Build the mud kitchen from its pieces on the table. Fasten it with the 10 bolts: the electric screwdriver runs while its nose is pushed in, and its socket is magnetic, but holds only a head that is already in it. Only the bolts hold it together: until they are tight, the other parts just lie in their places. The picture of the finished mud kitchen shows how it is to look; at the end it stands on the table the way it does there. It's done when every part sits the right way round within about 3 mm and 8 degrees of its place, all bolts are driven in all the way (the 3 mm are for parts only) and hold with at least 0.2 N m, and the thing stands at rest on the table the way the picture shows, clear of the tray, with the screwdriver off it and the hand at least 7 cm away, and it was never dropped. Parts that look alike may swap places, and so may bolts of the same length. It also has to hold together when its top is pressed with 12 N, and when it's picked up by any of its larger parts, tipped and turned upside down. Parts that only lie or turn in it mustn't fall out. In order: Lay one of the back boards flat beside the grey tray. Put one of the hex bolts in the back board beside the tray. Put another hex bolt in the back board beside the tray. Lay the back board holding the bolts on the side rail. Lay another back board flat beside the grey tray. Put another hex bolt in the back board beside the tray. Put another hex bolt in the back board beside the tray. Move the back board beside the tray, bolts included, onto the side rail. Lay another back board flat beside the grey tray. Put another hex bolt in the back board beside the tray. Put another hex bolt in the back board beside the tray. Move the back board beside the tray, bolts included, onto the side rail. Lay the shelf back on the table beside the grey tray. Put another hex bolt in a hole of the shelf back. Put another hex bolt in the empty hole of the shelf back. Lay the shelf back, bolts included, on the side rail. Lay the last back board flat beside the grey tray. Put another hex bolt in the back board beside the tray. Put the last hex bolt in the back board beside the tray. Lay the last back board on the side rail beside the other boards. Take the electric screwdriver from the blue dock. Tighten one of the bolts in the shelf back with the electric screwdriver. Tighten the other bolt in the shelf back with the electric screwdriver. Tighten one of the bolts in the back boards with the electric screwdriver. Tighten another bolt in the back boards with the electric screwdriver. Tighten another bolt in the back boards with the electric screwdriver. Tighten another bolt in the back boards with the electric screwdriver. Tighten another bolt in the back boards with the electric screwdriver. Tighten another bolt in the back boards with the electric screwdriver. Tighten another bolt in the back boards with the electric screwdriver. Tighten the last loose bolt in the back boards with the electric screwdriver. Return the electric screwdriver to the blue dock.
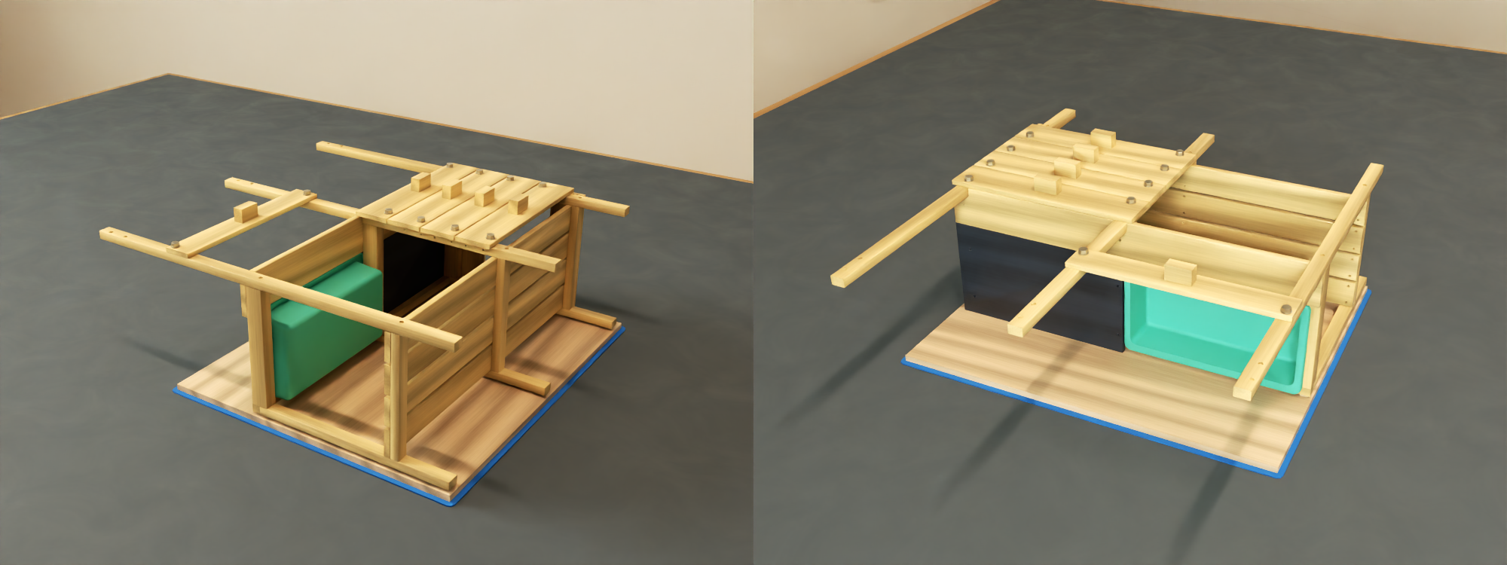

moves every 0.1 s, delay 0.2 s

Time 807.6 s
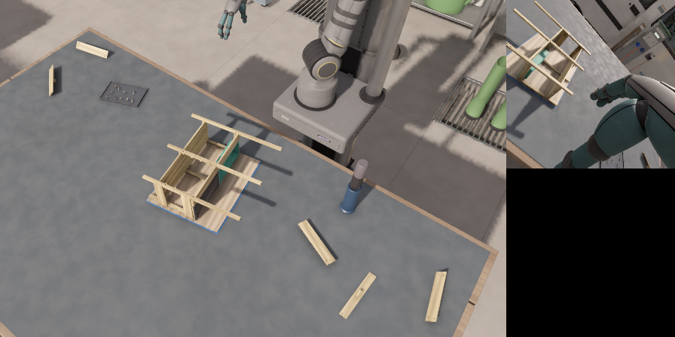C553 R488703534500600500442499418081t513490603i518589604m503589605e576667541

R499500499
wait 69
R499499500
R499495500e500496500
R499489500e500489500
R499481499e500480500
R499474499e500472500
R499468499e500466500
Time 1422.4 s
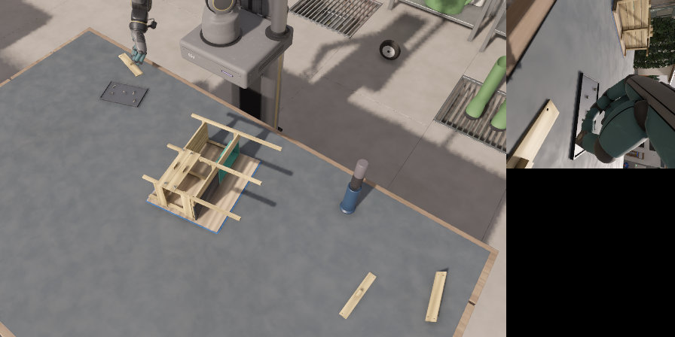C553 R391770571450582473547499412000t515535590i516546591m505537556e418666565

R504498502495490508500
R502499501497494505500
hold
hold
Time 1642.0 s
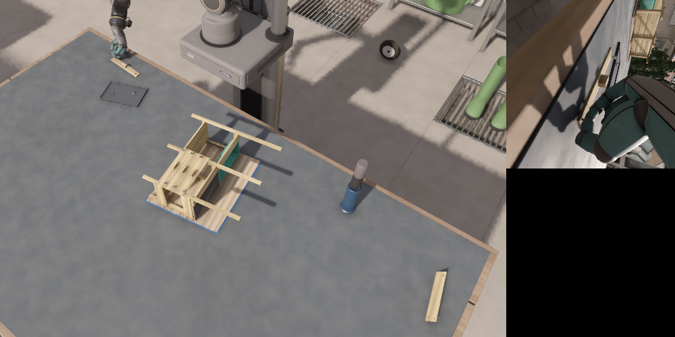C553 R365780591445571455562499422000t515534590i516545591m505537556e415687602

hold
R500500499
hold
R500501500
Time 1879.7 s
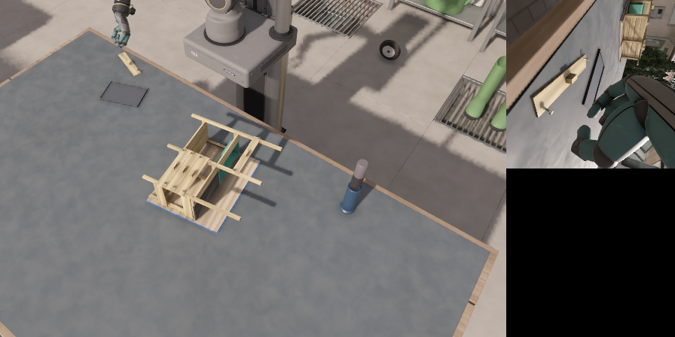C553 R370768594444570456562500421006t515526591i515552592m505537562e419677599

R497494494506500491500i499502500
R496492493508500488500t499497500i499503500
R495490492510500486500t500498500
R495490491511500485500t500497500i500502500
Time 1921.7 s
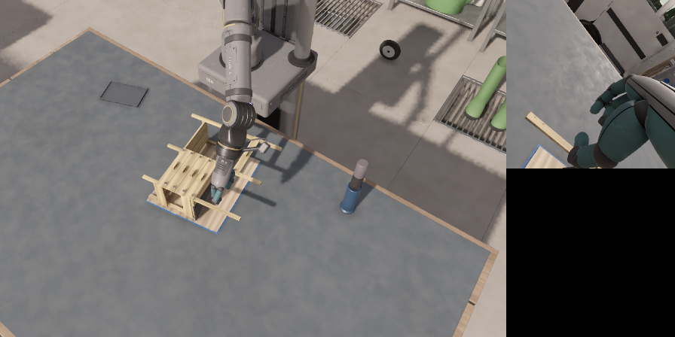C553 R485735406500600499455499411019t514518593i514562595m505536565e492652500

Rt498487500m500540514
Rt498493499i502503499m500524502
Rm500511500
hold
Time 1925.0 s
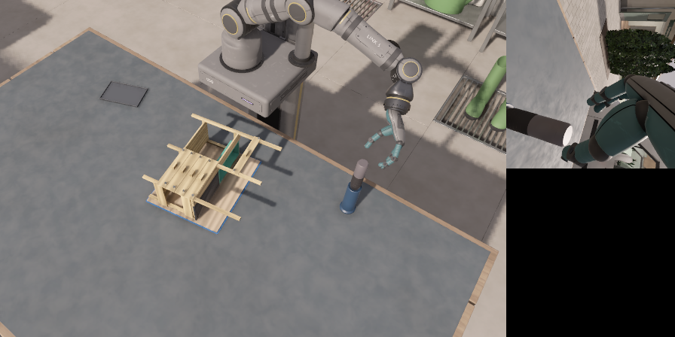C553 R584722432438572469543499410056t513509606i517579607m504577605e536665509

R520537519499491506500i500502498
R514529514499493504500t500498500
R507516507
hold
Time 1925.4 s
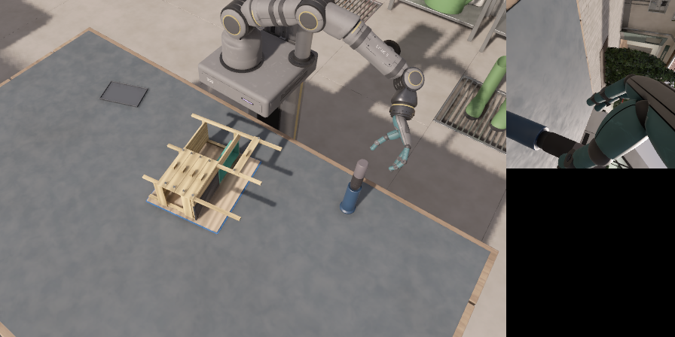C553 R593736440435565461553502415068t512499604i517579607m504580605e543673512

hold
hold
hold
hold
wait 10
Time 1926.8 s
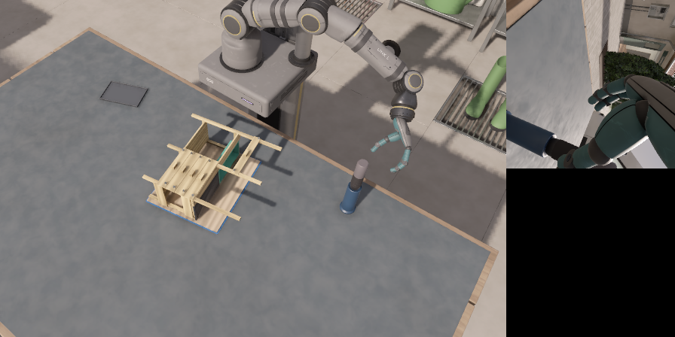C553 R595739441436565459555502417070t512498604i517581605m504580605e544675513

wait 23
R495501498
R489503494
R480506487
R470508482
R464510478t500503500i500497500m500499500
R463512477t500508501i500494501m500497500
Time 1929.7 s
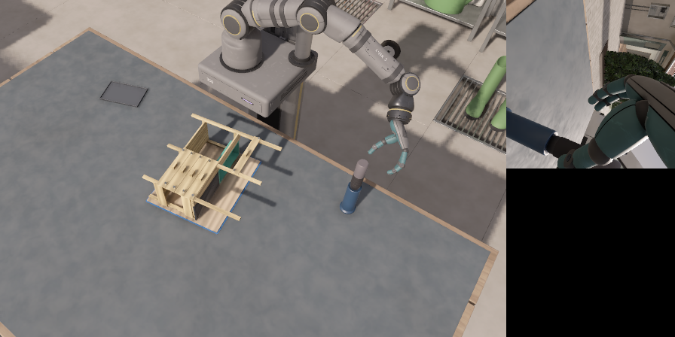C553 R591740439436565459555502417070t512498604i517581605m504580605e543674512

R466511479t501515501i500490501m500494500
R471508483t501524499i500484500m500491500
R476504486t501520498m500492500e490495491
R482502490t501522494i500484497m500488498
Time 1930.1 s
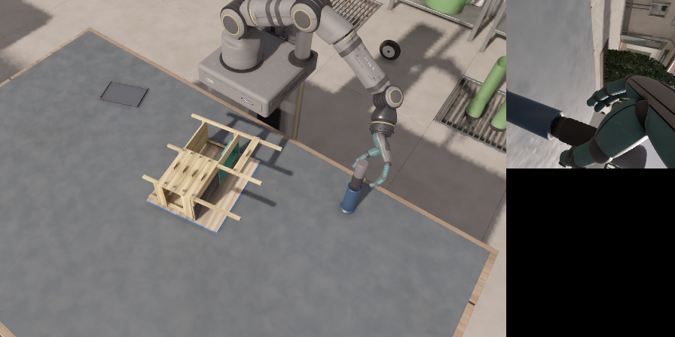C553 R579745430436565459555502417059t513505605i517575606m504578605e539671509

R486501493t501512496i500491498m500492499
R489500496t500498500i500501500m500498500
R491499497t499484503i500509501m500503501
R494499498t499479503i500513501m500506501
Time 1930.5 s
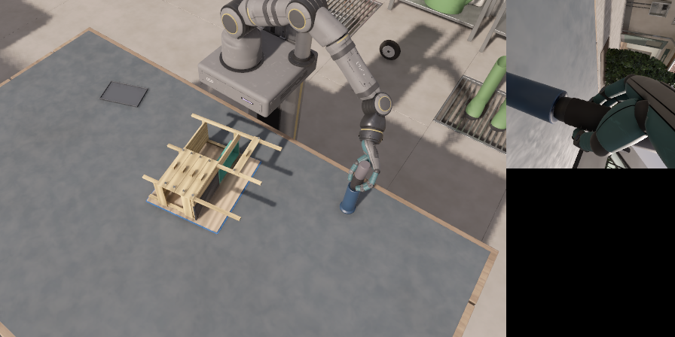C553 R572746426436565459555502417020t514529602i517558604m504565604e536669506

R496499499
hold
hold
hold
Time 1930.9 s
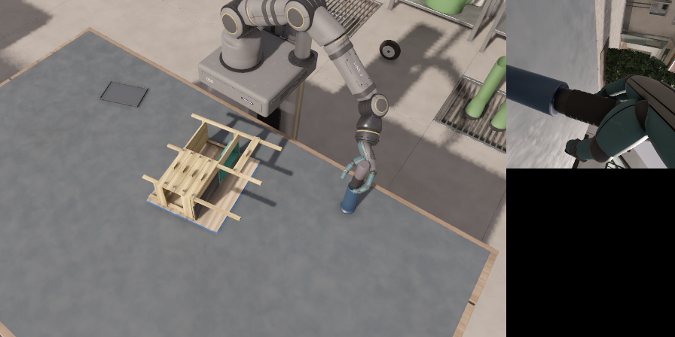C553 R570746425436565459555502417045t513512604i517569605m504570605e535668506

Rt500499500
hold
Rt500506500i500495500m500495500
Rt500506500
Ri500495500m500495500
Rt500504500i500495500m500495500
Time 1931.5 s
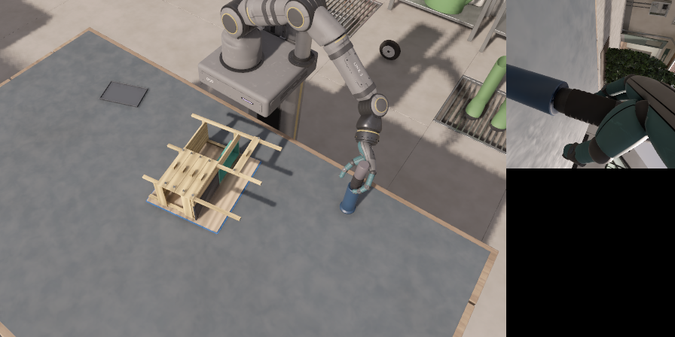C553 R570746425436565459555502417048t513509604i517570605m504570605e535668506

Rt500504500i500495500m500495500
Ri500496500m500495500
Rt500504500i500496500m500495500
Rt500504500i500496500m500495500
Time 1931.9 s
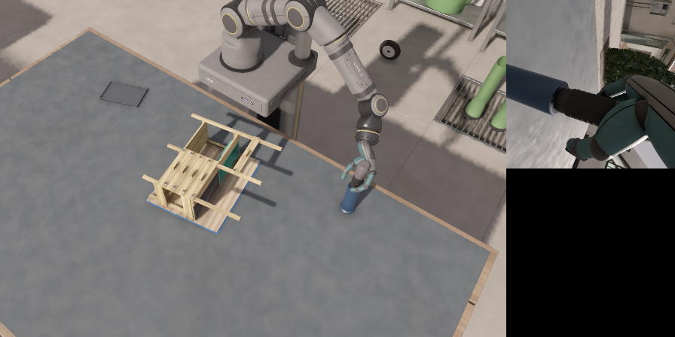C553 R570746425436565459555502417034t513516604i517562605m504562605e535668506

Rt500504500i500496500m500495500
Rt500504500i500496500m500495500
Rt499504500i500496500m500495500
Rt499504500i500496500m500495500
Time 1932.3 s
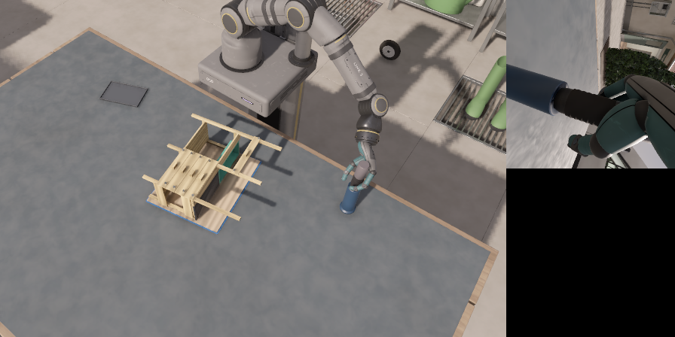C553 R570746425436565459555502417024t513520605i517558605m504556605e535668506

Rt500505500i500496500m500495500
Rt500505500i500501500m500495500
Rt500505500m500495500
Rt500505500m500495500
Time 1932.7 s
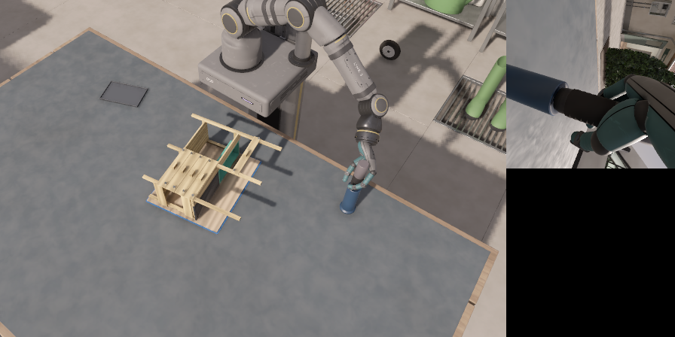C553 R570746425436565459555502417014t513525605i517553605m504550605e535668506

Rt500505500m500495500
Rt500505500m500495500
Rt500505500
Rt500505500
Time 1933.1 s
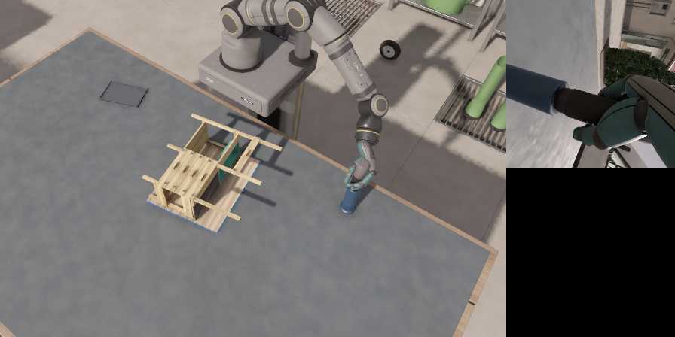C553 R570746425436565459555502417007t513531605i517556605m504544606e535668506

Rt500504498i500497499m500498499
Rt502517492i500488496m500494496
Rt504528484i500481493m500490494
Rt504530481i499480492m501488493
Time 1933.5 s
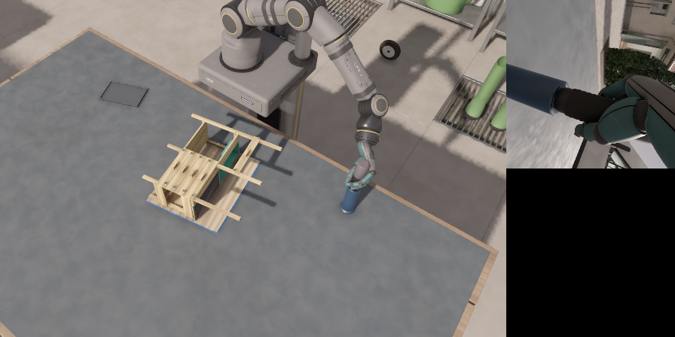C553 R570746425436565459555502417000t513535604i517554605m504542605e535668506

Rt503527483
Rt503526484m499491495
Rm500494496
hold
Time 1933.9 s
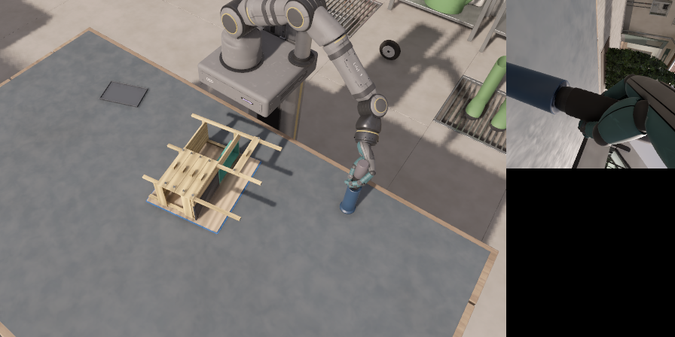C553 R570746425435565459555502417000t513540602i514548603m504536602e535668506

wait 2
R500498499t502523487i502487495m500496498
R500496499t502520488i502488495m500497498
R500492500t501519490i502489496m500497499
R501486500t501517491i501490496
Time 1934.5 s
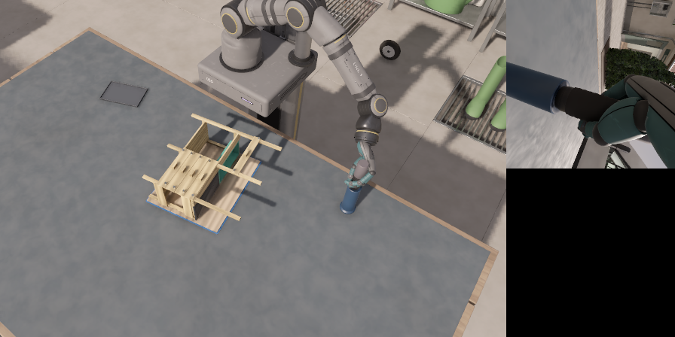C553 R569746425435564459555503417000t513540602i515548603m504537602e535668506

R501477501t500516492i501491497m499497499
R501467501
R500460500t499515493i500492497
R500456500m500498499
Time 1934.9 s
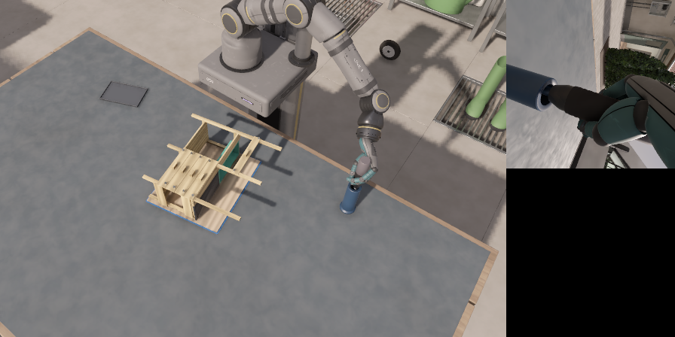C553 R570742425435565459555502417000t514540602i517548603m504537603e534666507

R500454500t500514494
R500453501m501499500
R499457501
R499466501t500514493
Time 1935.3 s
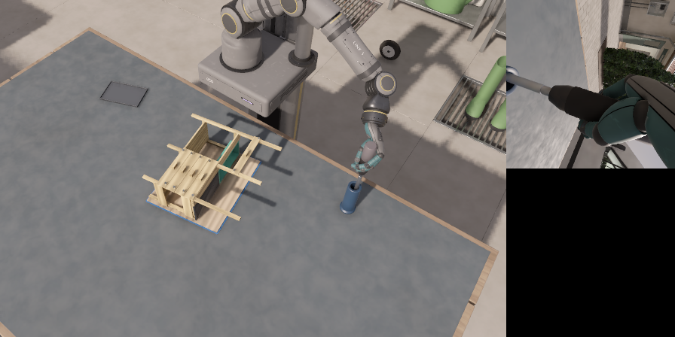C553 R571725425436564459555502417000t514540602i518549603m503537603e530659509

R499477501m500498498
hold
R498495500t499513494
Rm500498499
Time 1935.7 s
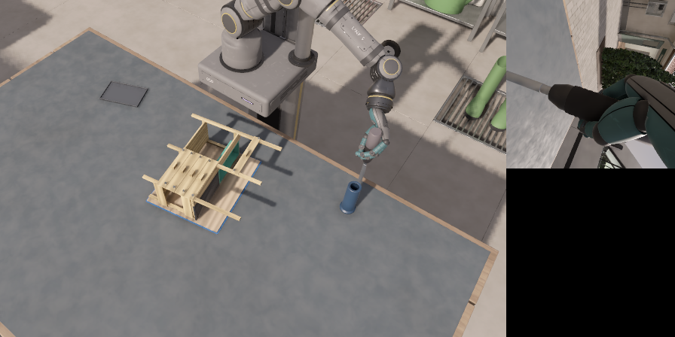C553 R571714425436565459555502417000t514540602i518549603m504537603e527655511

hold
Rm500498500
hold
hold
Rt499513494
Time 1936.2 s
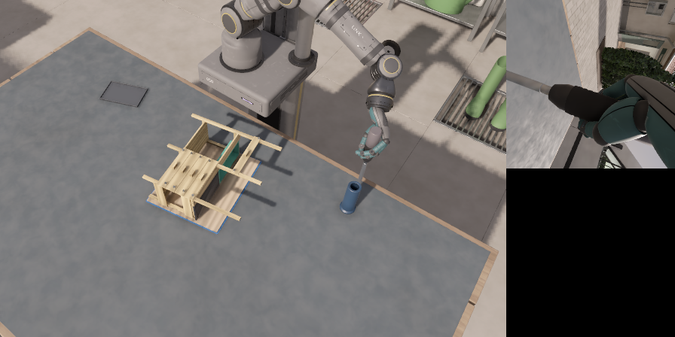C553 R570713425436565459555502417000t514540602i518549603m503537603e527655511

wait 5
Ri499491497
hold
Rt498512495
hold
hold
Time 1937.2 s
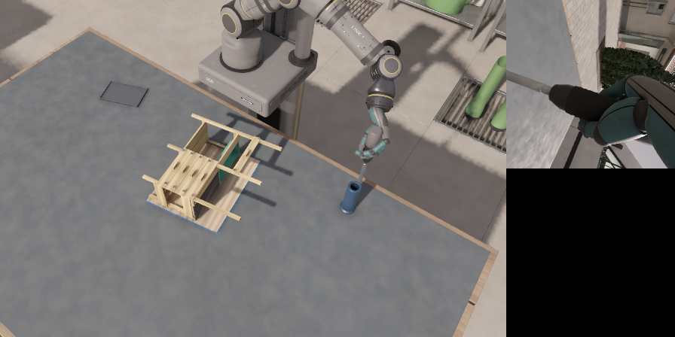C553 R570714425436565459555502417000t513540602i517549603m503537603e527655511

Rt499513494
hold
Ri500490496
Rt498513494
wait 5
Rt498512494
hold
hold
hold
hold
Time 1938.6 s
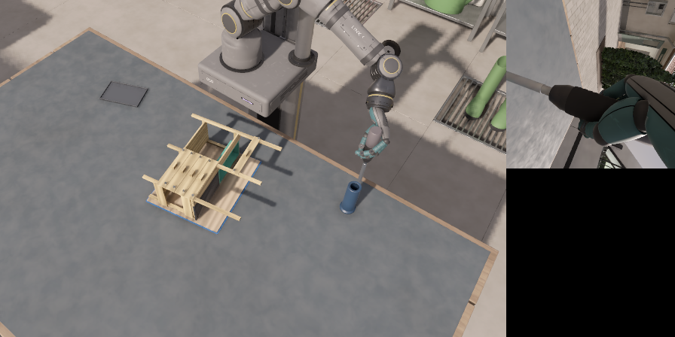C553 R570714425436565459555502417000t513540602i517548603m503537603e527655511

hold
hold
Rt498512495
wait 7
Rt497512494
R499497501
R500493502500500500500
R501488504499500501500
R500483505497501502500
R494482508497504503500
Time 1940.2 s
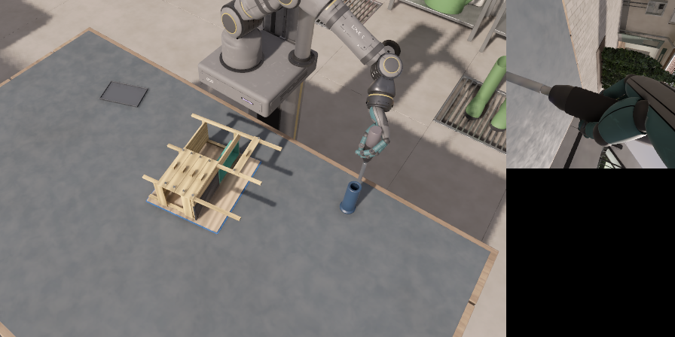C553 R570713425435564459555502417000t513540602i517548603m503537603e527654512

R482485510498508502500
R470490511499512501500
R462495512499515500500t497511495
R459498514500517500500
